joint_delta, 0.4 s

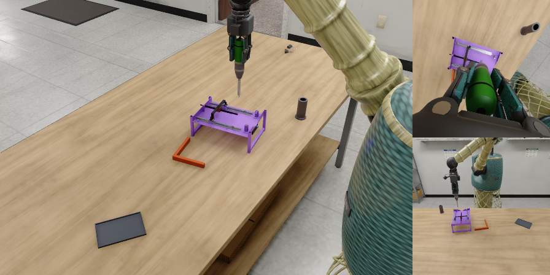R joints 140 -5 -63 112 44 -60 28, 506 -631 344, 0 -1 -100, -95 32 0, 35. Torso joints 607. Base. Camera 414 646 946, 14 -78 -61, -99 -15 -3

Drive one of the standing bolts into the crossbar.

R461505528445523493541491 B500500500
